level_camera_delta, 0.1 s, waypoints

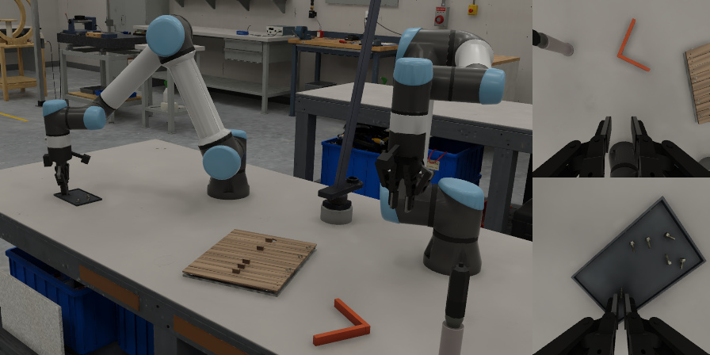R -663 669 2007, 5 100 2, 12 1 -99, 7. L 304 427 1272, 0 100 -2, -75 1 66, 28. Camera 698, 1 29 96, 100 -3 0

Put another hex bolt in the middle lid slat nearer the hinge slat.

R500501500499500500493 L500500500500499500500
